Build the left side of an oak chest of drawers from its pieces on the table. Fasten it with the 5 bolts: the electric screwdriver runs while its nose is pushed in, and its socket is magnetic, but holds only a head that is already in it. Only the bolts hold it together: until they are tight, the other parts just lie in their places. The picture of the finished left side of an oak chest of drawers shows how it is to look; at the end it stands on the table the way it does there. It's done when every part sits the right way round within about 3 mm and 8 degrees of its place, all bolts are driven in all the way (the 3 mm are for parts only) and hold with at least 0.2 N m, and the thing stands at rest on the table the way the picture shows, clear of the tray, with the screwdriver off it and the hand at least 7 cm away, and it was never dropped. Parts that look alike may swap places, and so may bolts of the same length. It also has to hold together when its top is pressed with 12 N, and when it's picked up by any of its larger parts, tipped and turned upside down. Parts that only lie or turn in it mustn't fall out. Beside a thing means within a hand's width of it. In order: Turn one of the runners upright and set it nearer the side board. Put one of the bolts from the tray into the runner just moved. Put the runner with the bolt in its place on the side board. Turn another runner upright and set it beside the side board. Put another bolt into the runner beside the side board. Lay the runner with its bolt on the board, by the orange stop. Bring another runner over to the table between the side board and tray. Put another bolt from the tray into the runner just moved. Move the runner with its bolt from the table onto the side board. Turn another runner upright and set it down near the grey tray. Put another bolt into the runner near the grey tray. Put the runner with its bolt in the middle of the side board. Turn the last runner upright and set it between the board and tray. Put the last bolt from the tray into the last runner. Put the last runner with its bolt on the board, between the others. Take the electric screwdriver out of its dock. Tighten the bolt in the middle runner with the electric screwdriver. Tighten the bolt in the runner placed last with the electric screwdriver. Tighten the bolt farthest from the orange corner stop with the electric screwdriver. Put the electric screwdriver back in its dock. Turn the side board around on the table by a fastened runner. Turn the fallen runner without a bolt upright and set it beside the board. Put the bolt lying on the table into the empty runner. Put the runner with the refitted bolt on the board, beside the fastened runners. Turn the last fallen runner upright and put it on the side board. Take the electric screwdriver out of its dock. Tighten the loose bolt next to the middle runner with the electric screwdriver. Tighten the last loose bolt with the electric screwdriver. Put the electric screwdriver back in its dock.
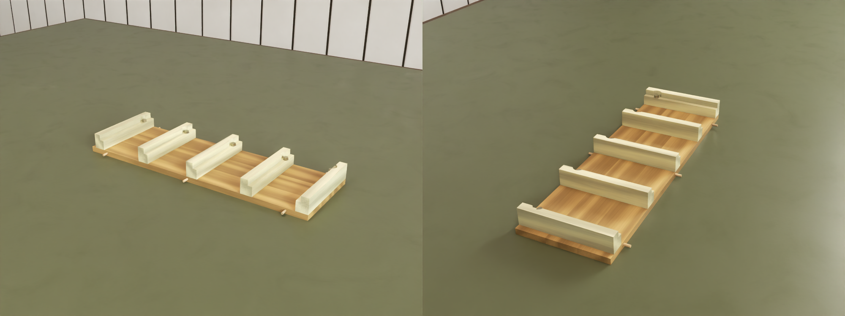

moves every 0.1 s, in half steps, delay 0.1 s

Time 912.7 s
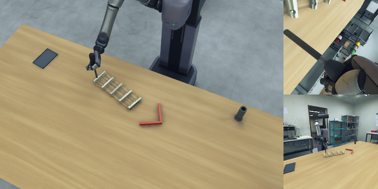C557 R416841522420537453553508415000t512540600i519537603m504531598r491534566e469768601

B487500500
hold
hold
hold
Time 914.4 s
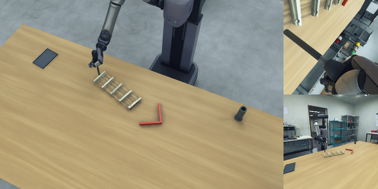C557 R417842523420538454553508415000t512540600i519537603m504531598r491534566e470768603

R506528502
R508526503
hold
R506506502
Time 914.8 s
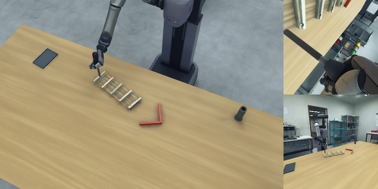C557 R417846523420538454553508415000t512540600i519537603m504531598r491534566e470770601

hold
hold
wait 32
R498496496
R488498489
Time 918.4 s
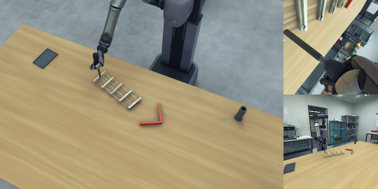C557 R417847523420538454553508415000t512540600i519537603m504531598r491534566e470771601

R480500483
R474500481
R476502482
R484502485
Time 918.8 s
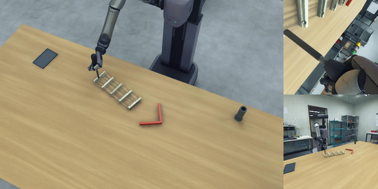C557 R413848520420538454553508415000t512540600i519537603m504531598r491534566e468774600

R492502491
R498500496
hold
hold
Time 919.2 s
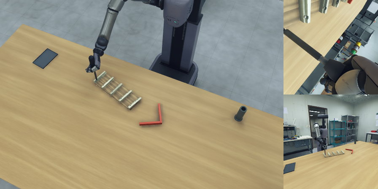C557 R412848519420538454553508415000t512540600i519537603m504531598r491534566e467775599

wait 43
R503498500
hold
R502500501
R502500501
R502502501
